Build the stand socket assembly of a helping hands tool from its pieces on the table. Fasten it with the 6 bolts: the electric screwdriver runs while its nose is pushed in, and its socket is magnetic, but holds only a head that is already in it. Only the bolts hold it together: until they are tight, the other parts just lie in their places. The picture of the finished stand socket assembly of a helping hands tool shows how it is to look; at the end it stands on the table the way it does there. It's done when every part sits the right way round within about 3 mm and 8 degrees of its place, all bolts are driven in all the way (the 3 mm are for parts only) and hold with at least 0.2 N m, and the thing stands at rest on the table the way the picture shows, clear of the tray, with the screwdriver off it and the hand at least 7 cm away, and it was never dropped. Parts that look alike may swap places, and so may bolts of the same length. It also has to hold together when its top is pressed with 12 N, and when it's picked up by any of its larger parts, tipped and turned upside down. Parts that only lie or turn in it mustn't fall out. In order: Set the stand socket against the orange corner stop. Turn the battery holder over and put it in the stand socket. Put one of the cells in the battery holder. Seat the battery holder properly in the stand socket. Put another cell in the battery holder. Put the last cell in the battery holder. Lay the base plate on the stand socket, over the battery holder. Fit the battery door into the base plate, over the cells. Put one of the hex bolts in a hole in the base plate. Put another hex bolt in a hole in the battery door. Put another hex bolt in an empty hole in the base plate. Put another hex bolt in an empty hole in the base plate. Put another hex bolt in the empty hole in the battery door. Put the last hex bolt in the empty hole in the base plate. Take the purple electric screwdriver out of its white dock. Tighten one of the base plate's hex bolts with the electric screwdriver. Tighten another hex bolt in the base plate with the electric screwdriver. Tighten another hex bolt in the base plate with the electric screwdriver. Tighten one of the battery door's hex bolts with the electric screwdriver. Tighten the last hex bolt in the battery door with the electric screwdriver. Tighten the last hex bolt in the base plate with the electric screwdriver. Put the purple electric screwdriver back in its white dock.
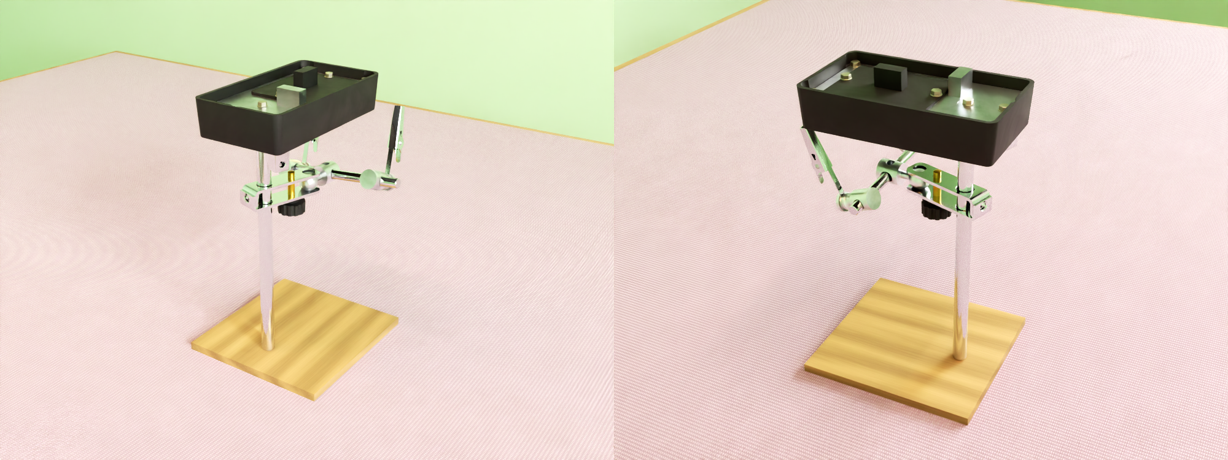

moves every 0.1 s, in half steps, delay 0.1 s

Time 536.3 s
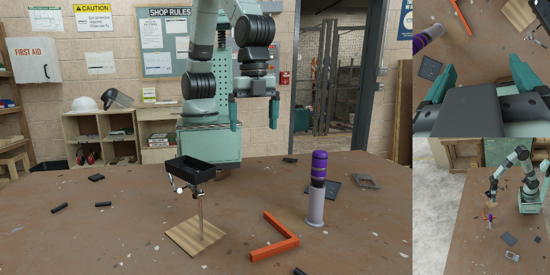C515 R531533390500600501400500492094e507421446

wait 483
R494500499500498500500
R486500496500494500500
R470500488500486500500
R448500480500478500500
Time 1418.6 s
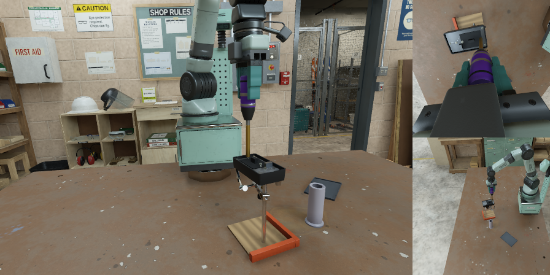C515 R526513383501600500465500594036e508418454

hold
hold
hold
hold
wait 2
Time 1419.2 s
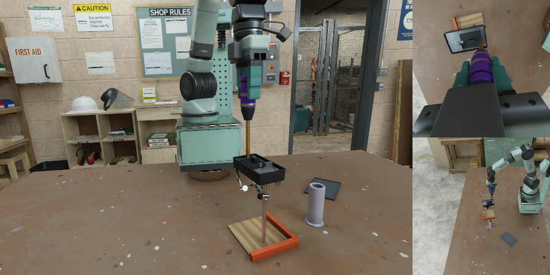C515 R526513383501600500465500594036e508418454

hold
hold
hold
hold
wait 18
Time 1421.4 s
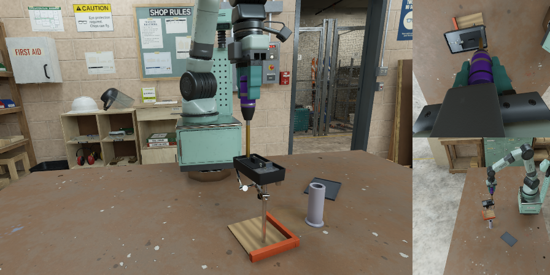C515 R526513383501600500465500594036e508418454

hold
hold
hold
hold
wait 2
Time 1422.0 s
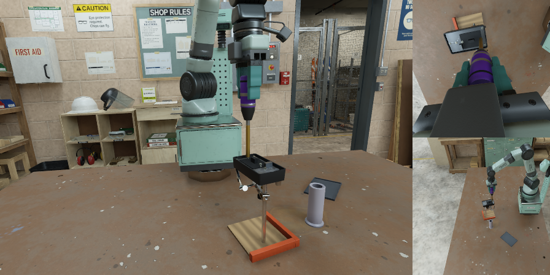C515 R526513383501600500465500594036e508418454

hold
hold
hold
hold
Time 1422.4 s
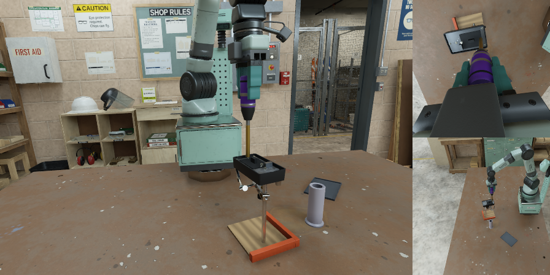C515 R526513384500600501465500594036e508418454

hold
R498500501
R498498501
R500498500
R500496500501500502500
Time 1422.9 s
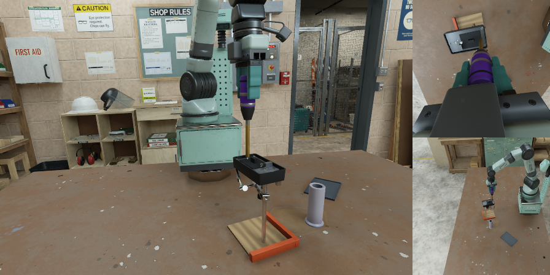C515 R526513384500600500465500594036e507418455

hold
hold
hold
hold
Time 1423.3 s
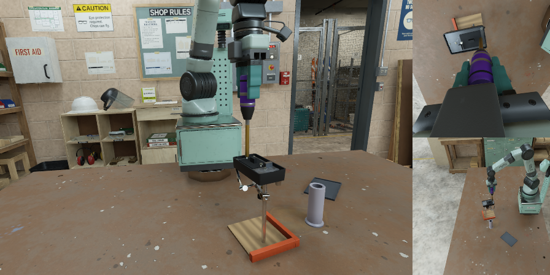C515 R526513384500600501465499594036e508418454

hold
hold
hold
hold
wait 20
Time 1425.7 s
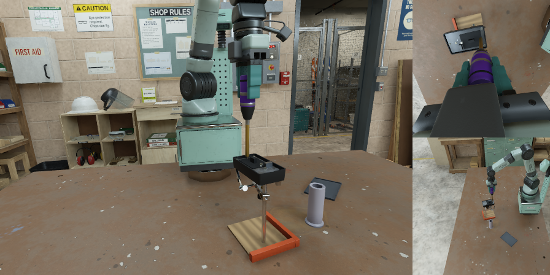C515 R526513384500600501465499594036e508418454

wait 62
R500500500
hold
R499502498
R499502498
hold
hold
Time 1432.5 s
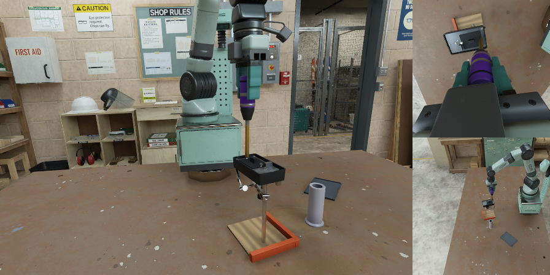C515 R526513383500600501465499594036e508418454

hold
hold
hold
hold
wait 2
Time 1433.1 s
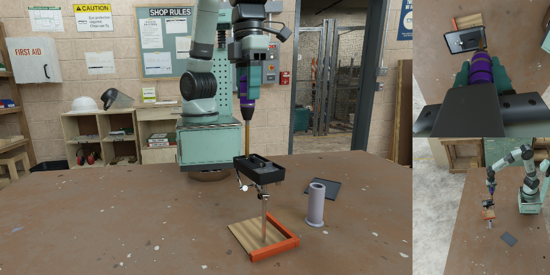C515 R526513383500600501465499594036e508418454

hold
hold
hold
hold
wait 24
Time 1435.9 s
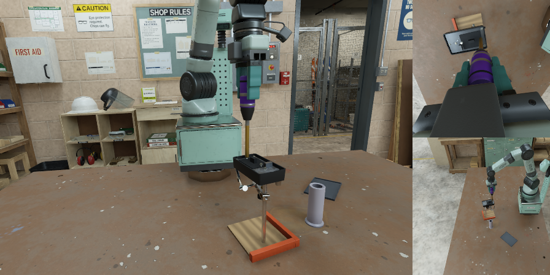C515 R526513383500600501465499594036e508418454

hold
hold
hold
hold
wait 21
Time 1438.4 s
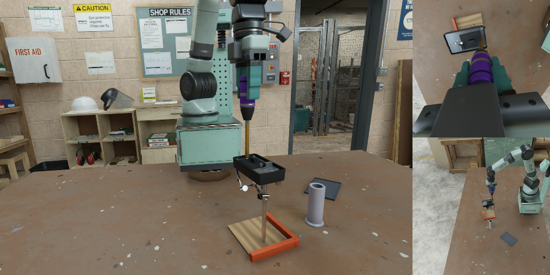C515 R526513383500600501465499594036e508418454

hold
hold
hold
hold
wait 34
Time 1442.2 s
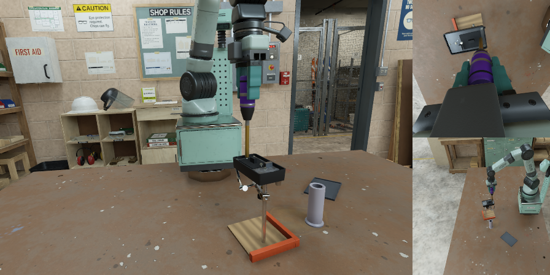C515 R526513383500600501465499594036e508418454

hold
hold
hold
hold
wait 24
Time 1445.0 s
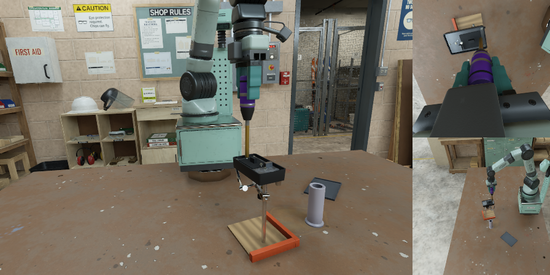C515 R526513383500600501465499594036e508418454

hold
hold
hold
hold
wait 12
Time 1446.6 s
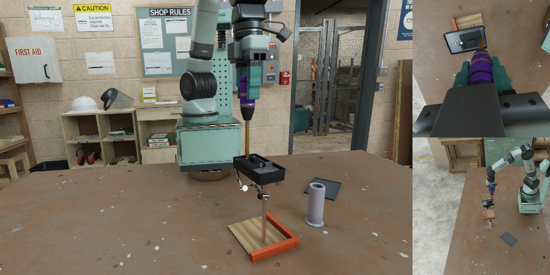C515 R526513383500600501465499594036e508418454

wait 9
R500502500
R500506500
R500510500
R500510500
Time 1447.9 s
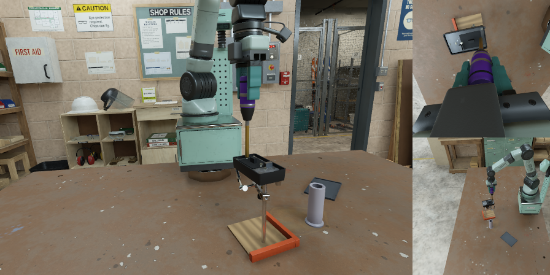C515 R526514383500600501465499594036e508418454

R500510500
R500508500
hold
hold
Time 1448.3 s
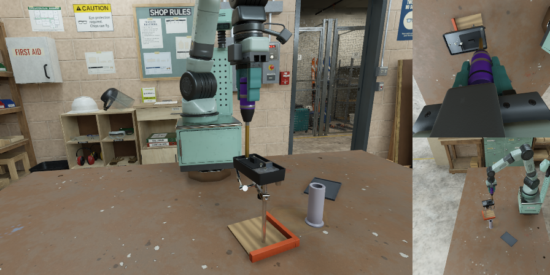C515 R526514383500600501465499594036e508418454

hold
hold
hold
hold
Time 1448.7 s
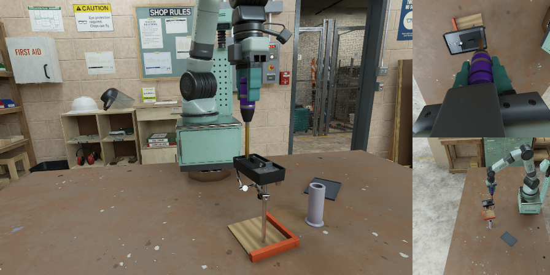C515 R526514383500600501465499594036e508418454

hold
hold
hold
R500504500
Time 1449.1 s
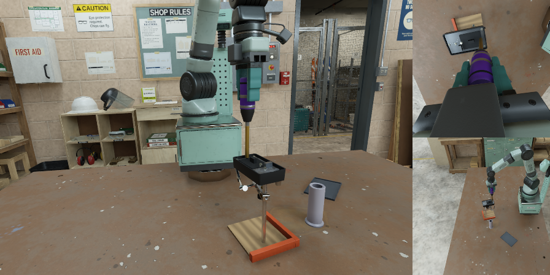C515 R526514383500600501465499594036e508418454

R500502500
R500498500
R500496500
hold
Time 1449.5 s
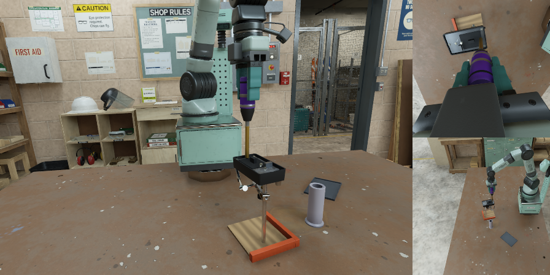C515 R526513383500600501465499594036e508418454

hold
hold
hold
hold
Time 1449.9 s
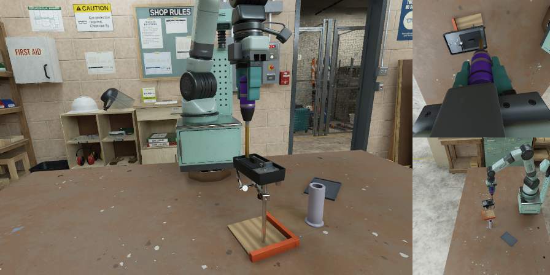C515 R526513383500600501465499594036e508418454

R500496500
R500494500
R500492500
hold
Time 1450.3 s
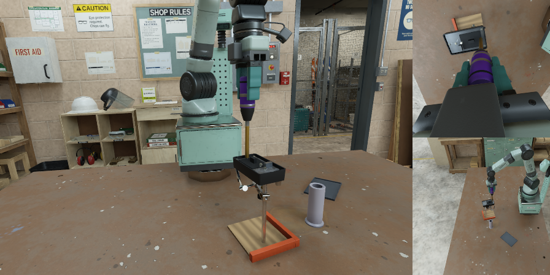C515 R526513384500600501465499594036e508418454

hold
hold
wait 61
R500500500
R500504500
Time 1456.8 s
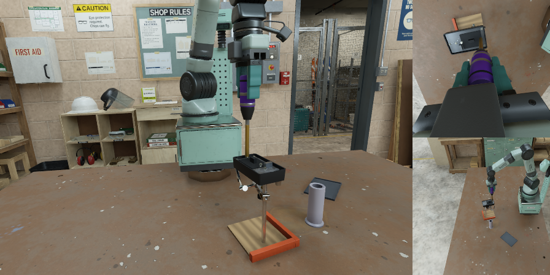C515 R526513384500600501465499594036e508418454

R500506500
R500508500
R501508502
hold
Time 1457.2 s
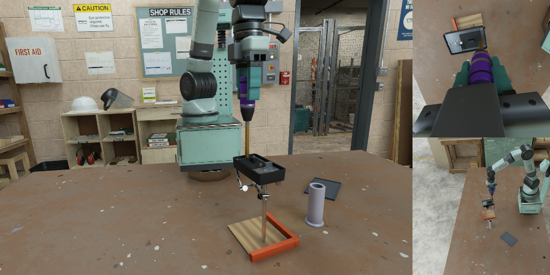C515 R526514383500600501465499594036e508418454

hold
hold
R498506501
hold
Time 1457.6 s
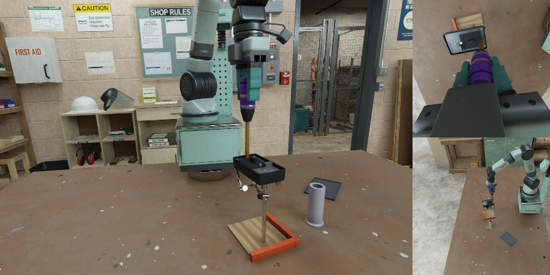C515 R526514384500600501465499594036e508418454

R497504500
R499504498
R502506499
hold
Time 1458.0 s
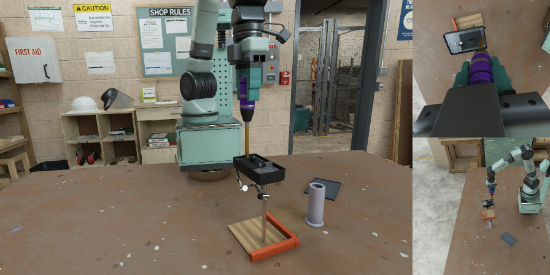C515 R526514383500600501465499594036e508418454

hold
R500506500
hold
R500506503
